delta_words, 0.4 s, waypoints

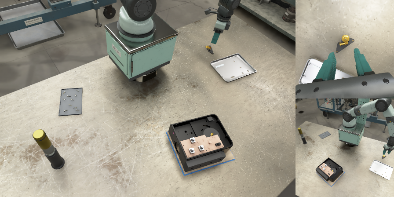R 434 749 1004, 0 100 0, 39 0 92, 44. Camera 829, 6 80 60, 100 -8 0

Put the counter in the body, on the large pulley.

R down 62 near 1 tipaway 0
